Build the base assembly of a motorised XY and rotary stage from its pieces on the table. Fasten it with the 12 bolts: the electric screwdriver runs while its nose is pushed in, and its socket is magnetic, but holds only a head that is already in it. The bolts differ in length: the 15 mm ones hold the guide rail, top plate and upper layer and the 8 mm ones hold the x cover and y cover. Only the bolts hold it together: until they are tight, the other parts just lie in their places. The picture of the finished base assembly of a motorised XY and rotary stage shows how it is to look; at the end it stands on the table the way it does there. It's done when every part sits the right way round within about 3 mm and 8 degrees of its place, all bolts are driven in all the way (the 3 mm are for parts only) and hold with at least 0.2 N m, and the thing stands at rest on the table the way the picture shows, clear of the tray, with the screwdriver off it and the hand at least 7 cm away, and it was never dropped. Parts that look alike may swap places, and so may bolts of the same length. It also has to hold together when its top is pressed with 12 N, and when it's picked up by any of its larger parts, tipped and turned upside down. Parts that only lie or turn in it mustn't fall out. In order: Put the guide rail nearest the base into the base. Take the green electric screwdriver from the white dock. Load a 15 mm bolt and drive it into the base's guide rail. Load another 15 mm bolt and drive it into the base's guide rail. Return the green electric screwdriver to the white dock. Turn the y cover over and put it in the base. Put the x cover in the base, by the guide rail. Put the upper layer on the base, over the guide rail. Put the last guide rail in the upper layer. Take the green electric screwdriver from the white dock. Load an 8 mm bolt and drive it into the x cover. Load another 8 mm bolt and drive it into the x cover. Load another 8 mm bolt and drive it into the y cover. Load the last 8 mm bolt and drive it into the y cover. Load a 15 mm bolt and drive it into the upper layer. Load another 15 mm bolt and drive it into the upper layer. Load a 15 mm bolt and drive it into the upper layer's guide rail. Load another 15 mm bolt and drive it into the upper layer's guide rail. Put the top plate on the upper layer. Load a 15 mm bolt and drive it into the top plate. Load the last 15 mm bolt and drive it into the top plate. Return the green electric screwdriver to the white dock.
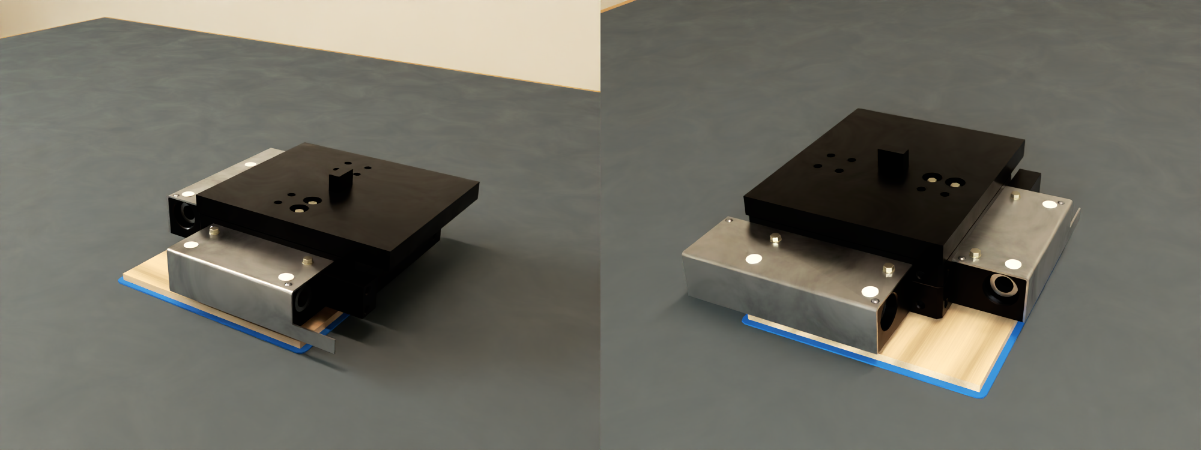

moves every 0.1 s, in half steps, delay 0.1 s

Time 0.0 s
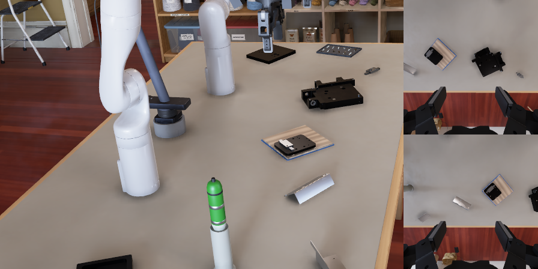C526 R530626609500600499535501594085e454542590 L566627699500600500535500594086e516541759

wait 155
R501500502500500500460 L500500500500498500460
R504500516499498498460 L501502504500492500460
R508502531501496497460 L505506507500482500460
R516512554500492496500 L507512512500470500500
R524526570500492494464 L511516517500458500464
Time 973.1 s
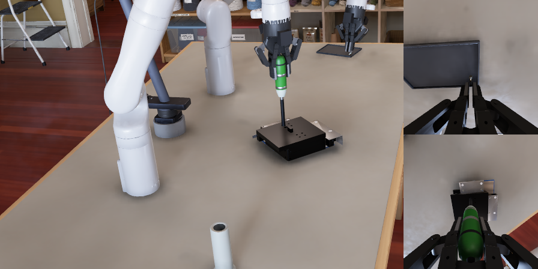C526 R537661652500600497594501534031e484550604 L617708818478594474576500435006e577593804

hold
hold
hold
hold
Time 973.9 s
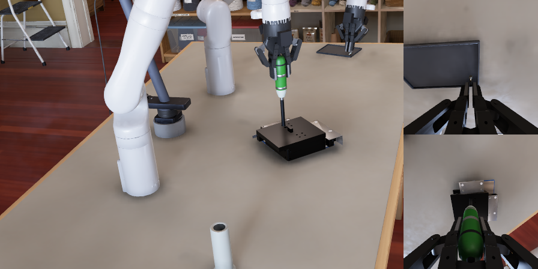C526 R537661652500600497594501534031e484550605 L617708818478594474576500435006e577593804

hold
hold
hold
hold
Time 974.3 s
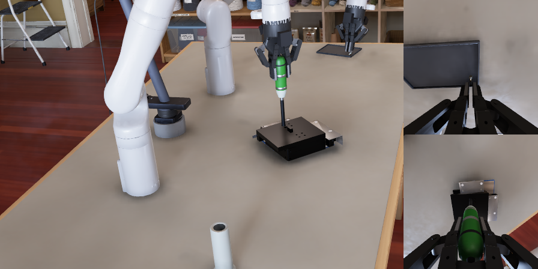C526 R537661652500600497594501534031e484550604 L617708818478594474576500435006e577593804

hold
hold
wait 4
L499504498
L499508498
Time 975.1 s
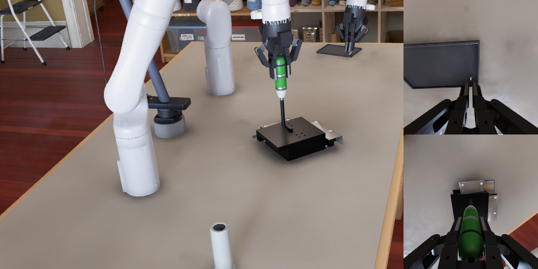C526 R537661652500600497594501534031e484550604 L617708818478594474576500435006e577593804

L499508498
L500506500
L501506502
L500508500
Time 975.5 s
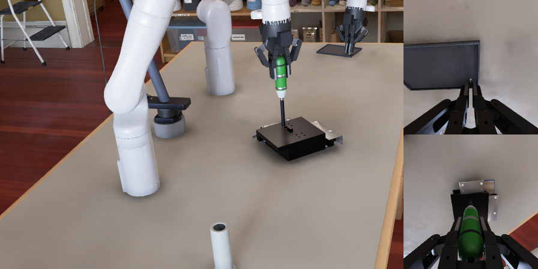C526 R537661652500600497594501534031e484550604 L617710818478594474576500435006e577594804

L500506500
hold
L501502497
hold
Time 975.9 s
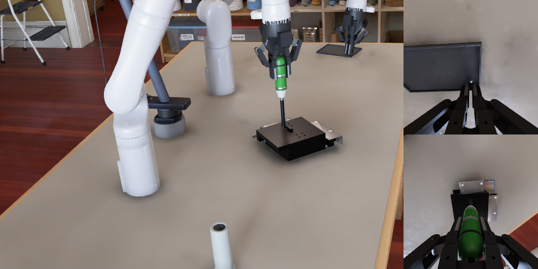C526 R537661652500600497594501534031e484550605 L617710819478594474576500435005e577594805

hold
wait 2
L501502497500500500495
hold
hold
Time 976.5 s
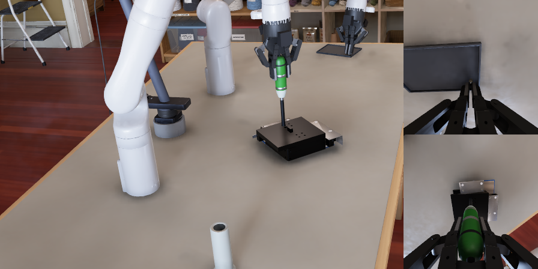C526 R537661652500600497594501534031e484550604 L617711818478594474576500435005e577594804

hold
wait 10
L500498500
R500502500 L499490498
R500490500 L499480498
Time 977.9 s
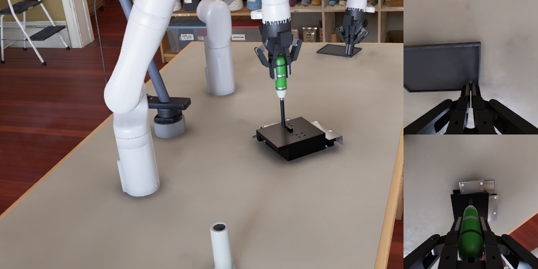C526 R537661652500600497594501534031e484550604 L617710818478594474576500435002e577594804

R501476502 L500466496500504500500
R500466504 L498460488497510499500
R502456510 L493462471493522498500
R501468513 L489470453491534499500
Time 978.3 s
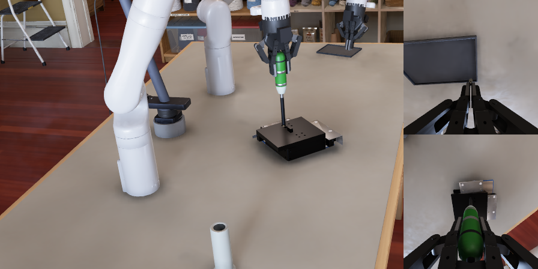C526 R537657652501600498594500534031e482549604 L617705817478594474574499432002e576590803

R503478518 L483480438487542501500
R500482523 L480484431485548499500
R501486525 L477484429481550496500
R499490526 L475488428480552497500
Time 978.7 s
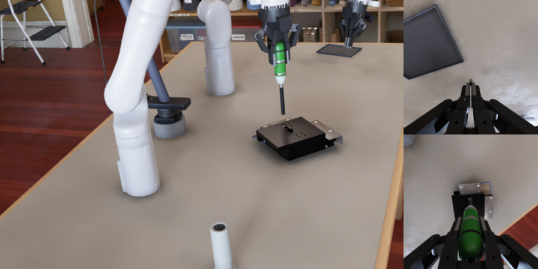C526 R537652657501600497594500534031e482549607 L613699803470592473547490412002e574585798

R502492527 L474490431480550497500
R501494530 L473494429478550498500
R502494527 L469496430478550498500
R502496527 L470496428476550498500
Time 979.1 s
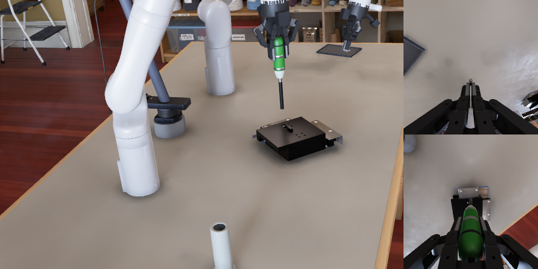C526 R537650662501600497594500534031e484550609 L608698790463589472517477404002e574583795

R502496529 L469496430475548497500
R501496530 L465498432473548497500
R500496528 L465498436473546495500
R500496528 L466498434473546495500
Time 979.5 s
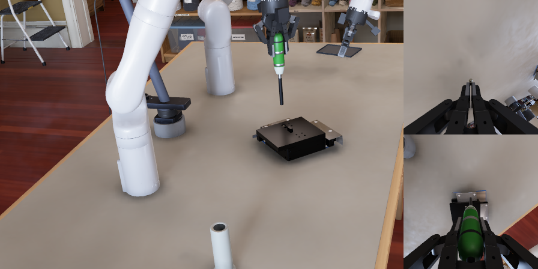C526 R537650668501600497594500534031e487552613 L601697774454584471478458412002e574582792

R501496530 L466498434471546496500
R502496529 L463498431471546496500
R504496526 L462500433469544497500
R499498526 L462502435469544497500
